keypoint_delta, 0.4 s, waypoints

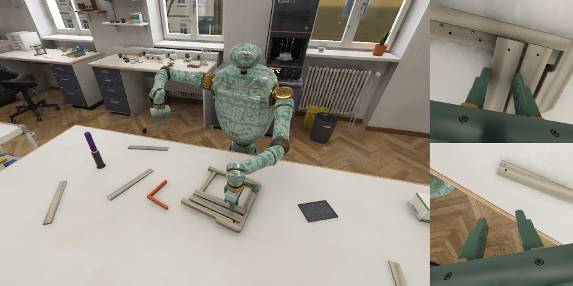R -329 670 1127, 0 100 0, -87 0 -49, 41. L 90 782 595, 2 100 -1, -47 0 -88, 33. Base. Camera 823, 0 58 81, 100 0 0

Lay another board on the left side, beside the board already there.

R500500501 L500500500493500487508500513 B500500499
